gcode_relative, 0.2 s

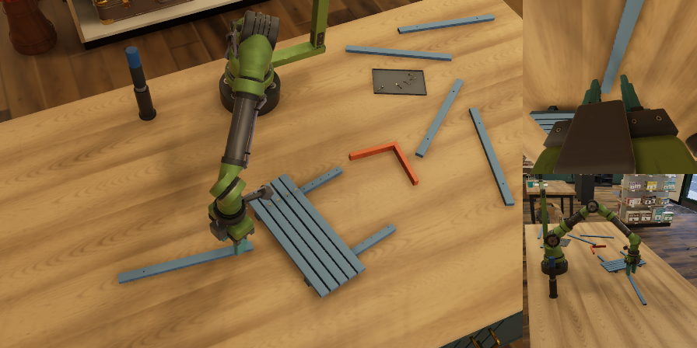R 442 -218 46, 0 0 -100, -94 -34 0, 38. Camera 1026 -385 1171, -53 22 -82, 38 92 -1

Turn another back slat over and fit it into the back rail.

G91 G1 X-2.7 Y-20.0 Z3.0 A0.0 B0.0 C15.1 S37.8
